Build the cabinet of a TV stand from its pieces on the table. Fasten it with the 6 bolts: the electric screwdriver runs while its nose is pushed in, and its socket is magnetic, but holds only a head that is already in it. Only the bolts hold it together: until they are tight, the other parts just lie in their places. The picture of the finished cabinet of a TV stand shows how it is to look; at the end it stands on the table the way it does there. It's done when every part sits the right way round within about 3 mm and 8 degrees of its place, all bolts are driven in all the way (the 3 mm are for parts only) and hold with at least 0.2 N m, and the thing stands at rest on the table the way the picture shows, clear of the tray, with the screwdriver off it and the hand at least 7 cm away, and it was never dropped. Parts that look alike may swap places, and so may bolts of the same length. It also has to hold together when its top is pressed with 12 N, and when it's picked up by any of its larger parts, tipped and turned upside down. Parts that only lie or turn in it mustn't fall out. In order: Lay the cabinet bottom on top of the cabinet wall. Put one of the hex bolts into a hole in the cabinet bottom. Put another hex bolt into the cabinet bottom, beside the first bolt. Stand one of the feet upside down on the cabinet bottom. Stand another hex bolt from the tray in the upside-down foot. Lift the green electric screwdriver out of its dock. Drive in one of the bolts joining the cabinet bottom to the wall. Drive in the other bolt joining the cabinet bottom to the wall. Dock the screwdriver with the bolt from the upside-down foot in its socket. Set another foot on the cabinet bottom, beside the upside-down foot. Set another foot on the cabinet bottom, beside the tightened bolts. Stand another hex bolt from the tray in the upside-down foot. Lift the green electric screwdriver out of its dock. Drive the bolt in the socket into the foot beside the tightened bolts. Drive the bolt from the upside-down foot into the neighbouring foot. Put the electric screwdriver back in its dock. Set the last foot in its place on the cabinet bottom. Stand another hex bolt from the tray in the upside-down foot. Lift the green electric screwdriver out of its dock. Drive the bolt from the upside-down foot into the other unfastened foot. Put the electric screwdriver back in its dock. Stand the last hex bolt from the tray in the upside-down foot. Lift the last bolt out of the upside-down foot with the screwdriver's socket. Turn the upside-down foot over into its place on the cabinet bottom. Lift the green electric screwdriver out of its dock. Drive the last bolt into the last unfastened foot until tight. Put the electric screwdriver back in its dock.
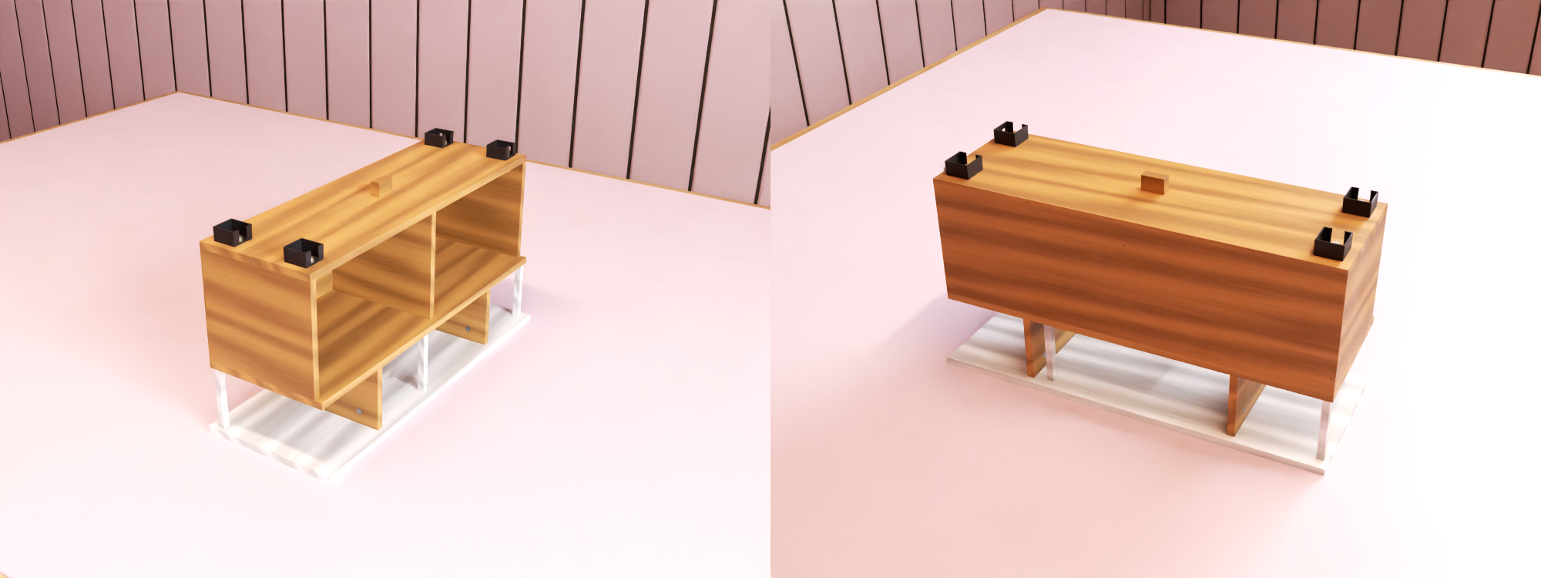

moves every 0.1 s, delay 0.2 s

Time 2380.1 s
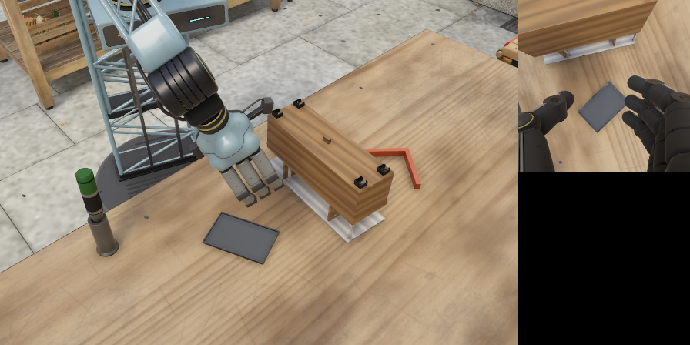C545 R494669419534593517532505405071t500446676i530541678m500541678r470541678e411536481

R453505496494505517500t500502500i500498500m500498500
R452507495494505517500t500501500r500499500
R454507495494505517500t500500499e518489512
R455507496494505517500
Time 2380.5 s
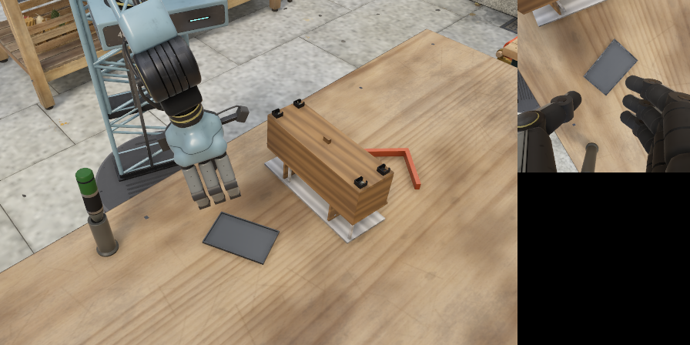C545 R474672418514599507523504403060t500455676i530539678m500539678r470539678e417529488

R454506496495506517500
R454506496495505515500
R456506495496504512500
R459507495497502509500
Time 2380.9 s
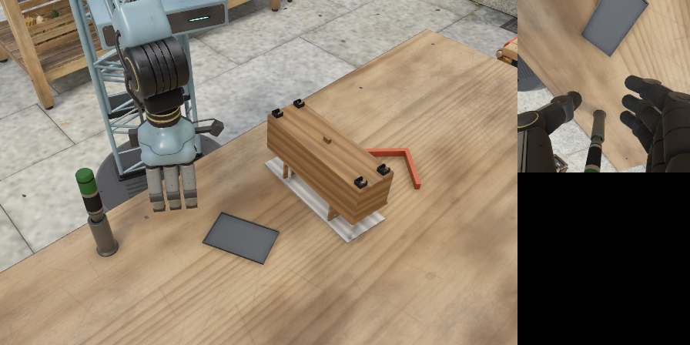C545 R457674416495600501515502401059t500455675i530538678m500538678r470538678e422526491

R463506495498501506500
R471506496
R479506497
R487505498500500501500
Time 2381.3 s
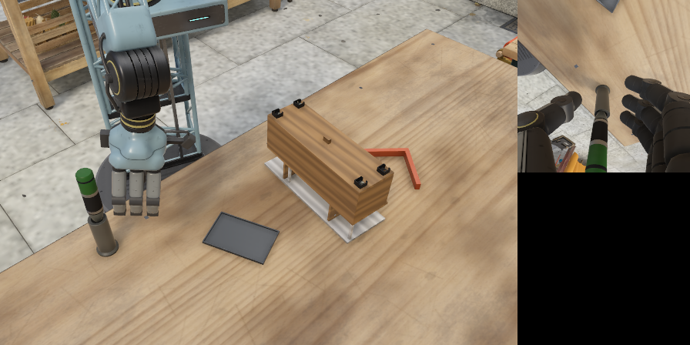C545 R438677414482598497511499401059t500455675i530538678m500538678r470538678e423526492

R494502500
R499500500
hold
hold
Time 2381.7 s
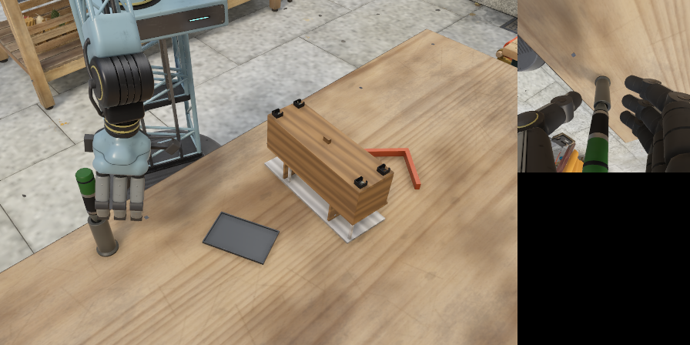C545 R433678414481598497511499401059t500455675i530538678m500538678r470538678e422526491

hold
hold
hold
hold
hold
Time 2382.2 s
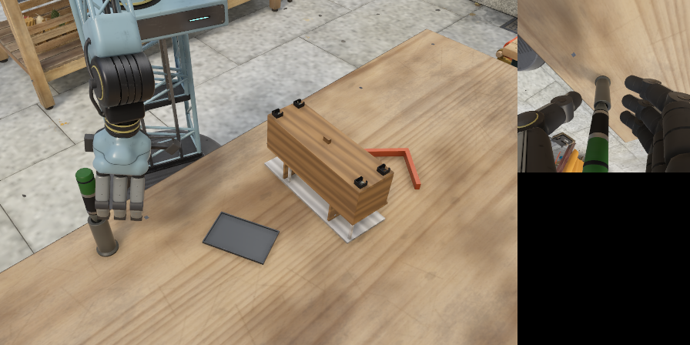C545 R433678414481598497511499401059t500455675i530538678m500538678r470538678e422526491

hold
hold
hold
hold
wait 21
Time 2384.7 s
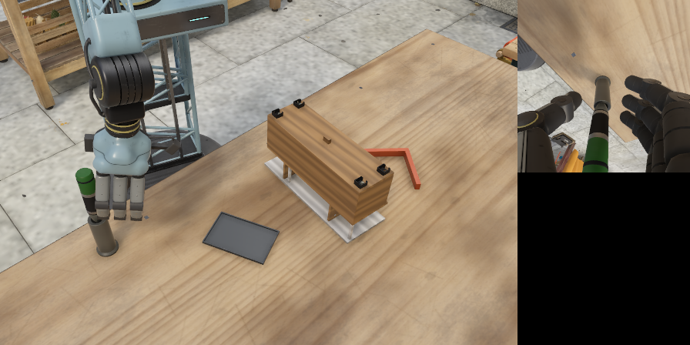C545 R433678414481598497511499401059t500455675i530538678m500538678r470538678e422526491

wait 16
R499500500t500501501i500499500m500499500r500499500
R494503501499500500500t500506500i500496499m500497499r500496499
R487506501498501500500t500511499i500493499m500494499r500494499e494500500
R480509501497501500500t500513498m500494499r500493499
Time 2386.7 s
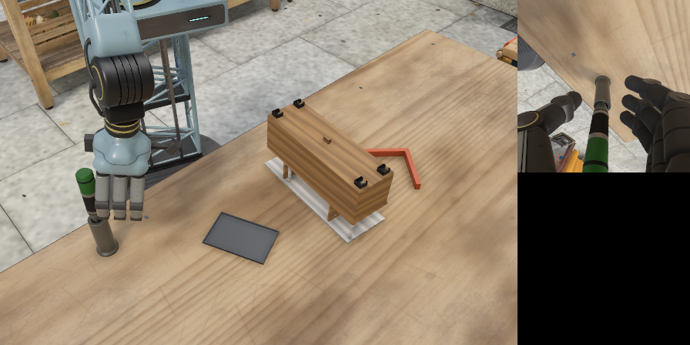C545 R433679414481598497511499401058t500456676i530537678m500537678r470537678e422526491

R476510501496501501500t500500501i500503500m500503500r500503500
R476511501t500496501m500505501r500505501
R479510501498501500500
R483508499
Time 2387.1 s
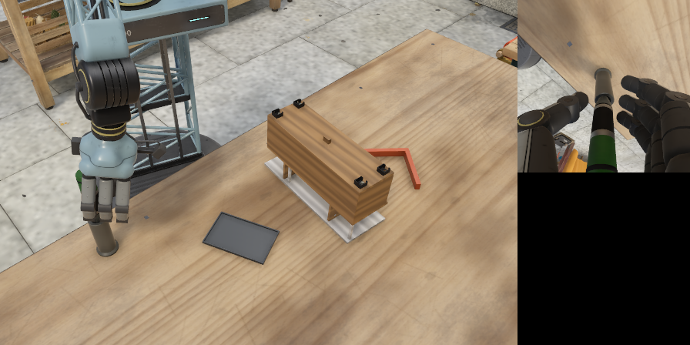C545 R425682414480598493510495401047t500464675i530534678m500534677r470534677e420526491

R488505499
R494503500r500501500
R497501500
hold
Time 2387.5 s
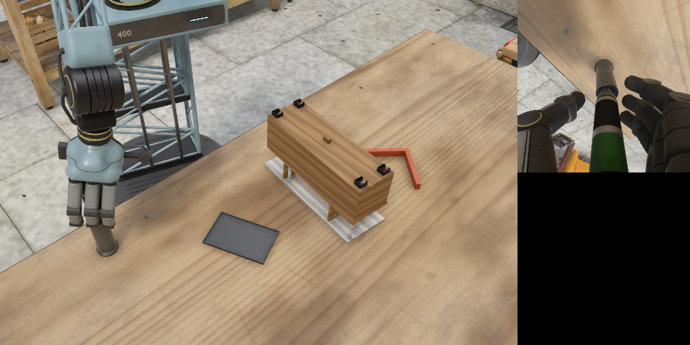C545 R419685414480598492509494401055t500460676i530538678m500538678r470538678e418527490

Rt500501500i500499500m500498500r500498500
Rt500505500i500496500m500495500r500495500
hold
Rt500505500i500496500m500495500r500495500
Rt500505500i500496500m500495500r500495500
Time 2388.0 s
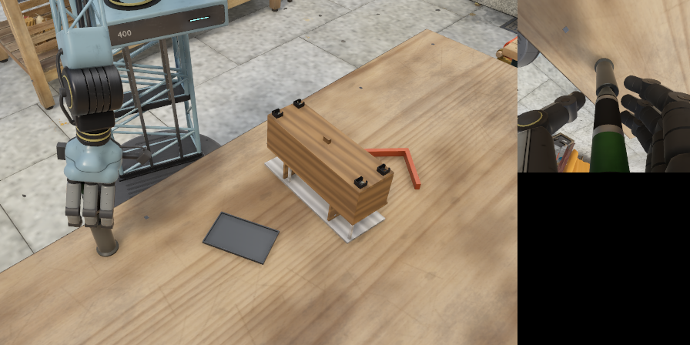C545 R418685414480598492509494401048t500463676i530535678m500534678r470535678e418527490

Rt500505500i500496500m500495500r500495500
Rt500505500i500496500m500495500r500495500
Rt500505500i500496500m500495500r500495500
Rt500505500i500496500m500499500r500495500
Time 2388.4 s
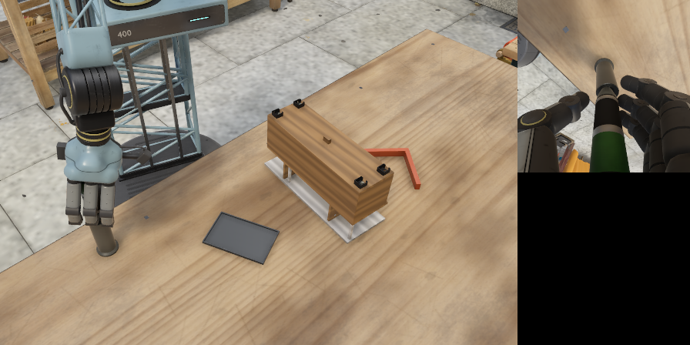C545 R418685414480598492509494401038t500468676i530531678m500530678r470529678e418527490

Rt500505500i500496500r500495500
Rt500505500i500496500m500500499r500495500
Rt500505500i500496500r500495500
Rt500505501i500496501r500495500
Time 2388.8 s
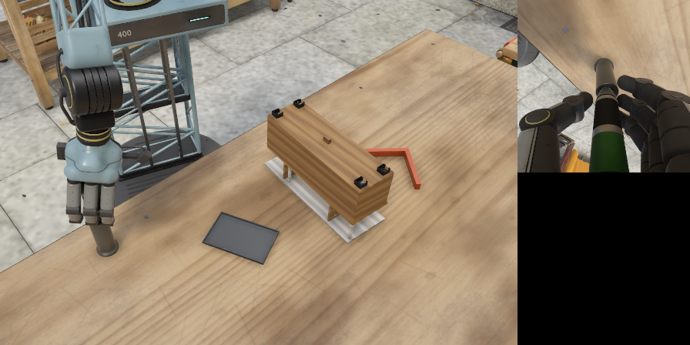C545 R418685414480598492509494401034t500472676i530527678m500529679r470524678e418527490

Rt500504500i500496500r500495500
Rt500505500i500496500r500495500
Rt500501500i500495500r500495500
Ri500495500m500499500r500495500
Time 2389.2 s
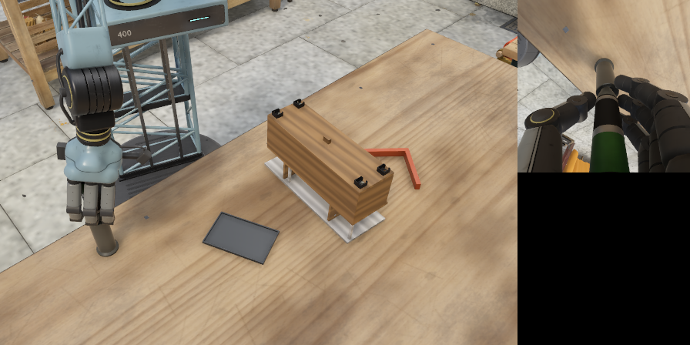C545 R418686414480598492509494401029t500477676i530522678m500530678r470518678e418527490

Ri500495500m500499500r500495500
Ri500495500r500494500
Ri500495500r500494500
Ri500495500r500494500
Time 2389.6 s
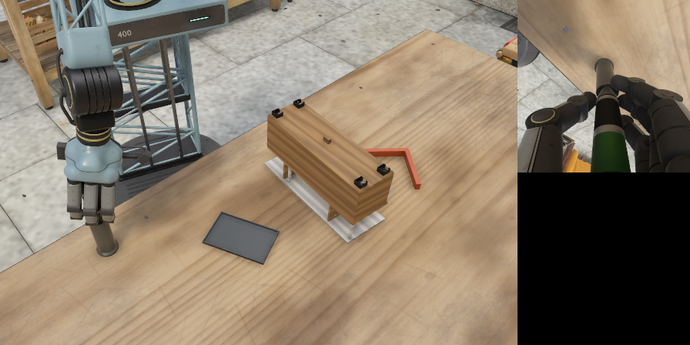C545 R418685414480598492509494401030t500477676i530516678m500530678r470512678e418527490

Ri500495500
Ri500495500
Ri500495500
Rt500504498i500499499m500498499r500498499
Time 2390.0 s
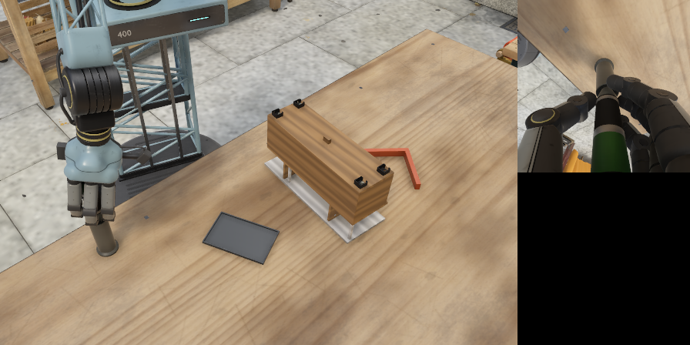C545 R418685414480598492509494401030t500477676i530511678m500530678r470507678e418527490

Rt500511496i500497498m500494499r500494498
Rt500518493i500494497m500490498r500491496
Rt500519493i500493497m500489497r500491496
Rm500486497
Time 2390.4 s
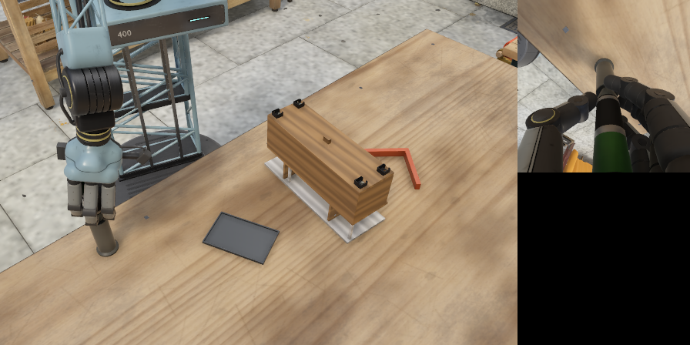C545 R418686414480598492509494401027t500480675i530508677m500530678r470504677e418527490

Ri500496499m500484496r500497499
Ri500498499m500482495r500499500
Rr500500501
hold
R500497500
R500495500
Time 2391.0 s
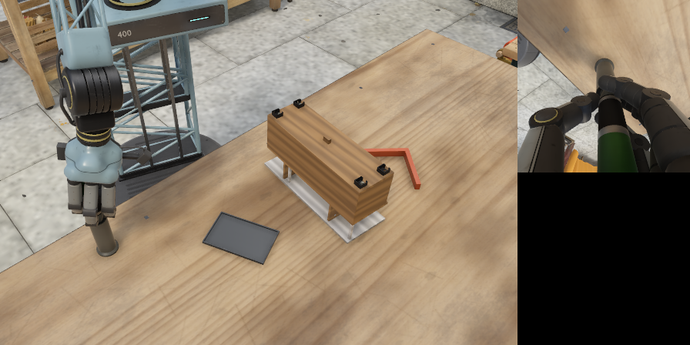C545 R418686414480598492509494401025t500483675i530501674m500532678r470497675e418527490

R500492500i500499500
R500490500t500515493
R500492500
hold
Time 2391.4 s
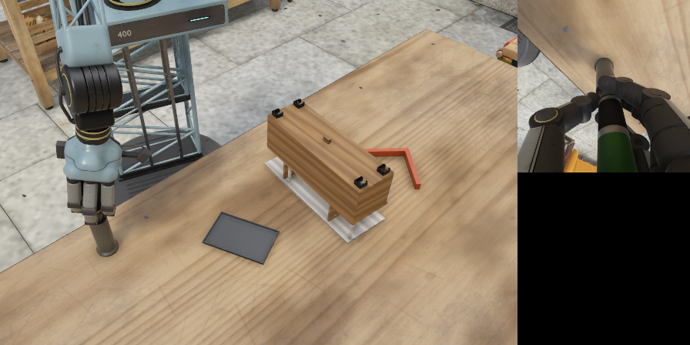C545 R418684414480598492509494401025t500483675i530500674m500532678r470498675e418527491

Rm500482495
hold
hold
hold
hold
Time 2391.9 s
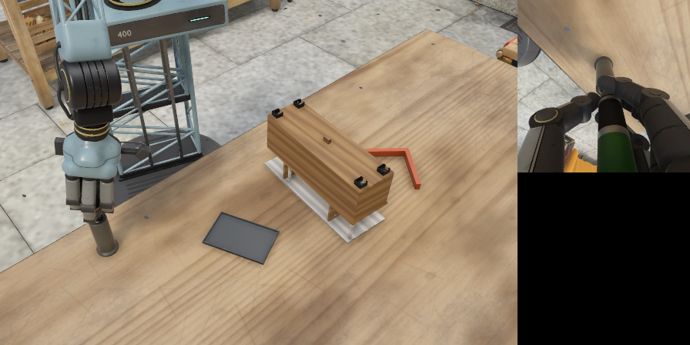C545 R418682414480598492509494401025t500483675i530500674m500532678r470497675e417526492

hold
Rt500515494
hold
hold
Rm500481495
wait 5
Rr500501500
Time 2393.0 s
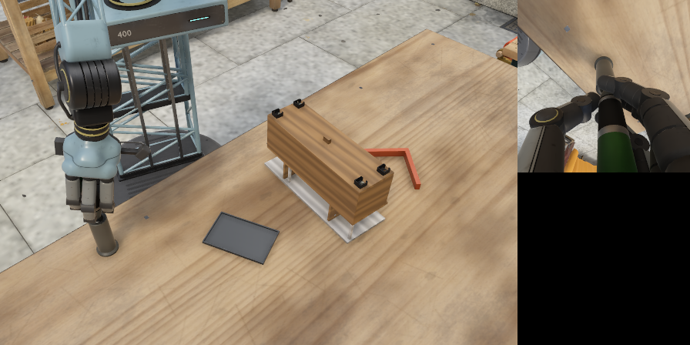C545 R418682414480598492509494401025t500483675i530500674m500532678r470497675e417526492

hold
hold
hold
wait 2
Rm500481494
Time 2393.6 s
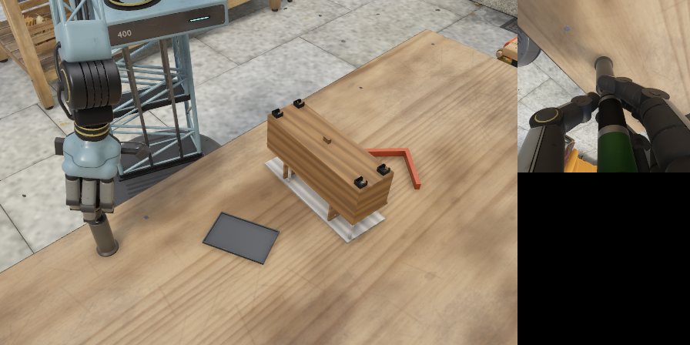C545 R418682414480598492509494401025t500483675i530500674m500532678r470499675e417526492

hold
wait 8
Rr500500501
Rm500480494
hold
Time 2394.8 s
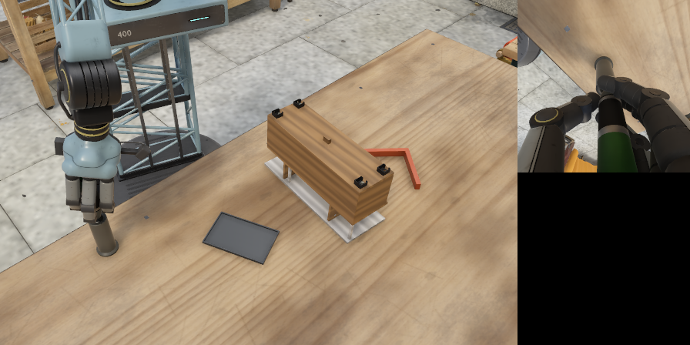C545 R418682414480598492509494401025t500483675i530500674m500532678r470499676e417526492

hold
Rt500514494r500499499
hold
hold
hold
Rr500501501
hold
hold
hold
Rr500499499
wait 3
Rr500501501
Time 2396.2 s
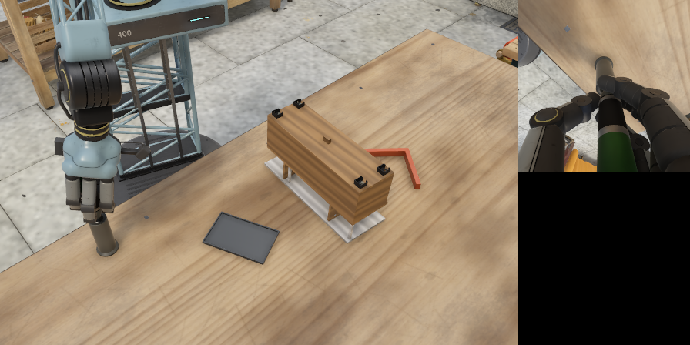C545 R418682414480598492509494401025t500483675i530500674m500532678r470499676e417526492

hold
hold
hold
Rr500499499
hold
hold
hold
hold
hold
Rr500501500
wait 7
